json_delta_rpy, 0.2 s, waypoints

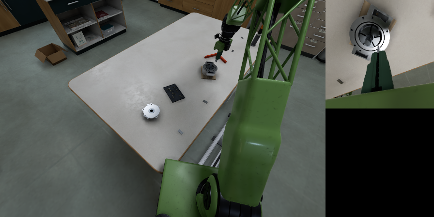R 914 -30 125, 1 1 -100, 72 -70 0, 2. Base. Head 10 55. Camera 11 207 724, 57 10 -82, 17 -98 0

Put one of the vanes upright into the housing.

{"arm": {"position": {"x": -22.3, "y": -6.8, "z": -7.7}, "rotation": {"roll": 0.0, "pitch": 0.0, "yaw": 7.7}, "grip": 0.00}}
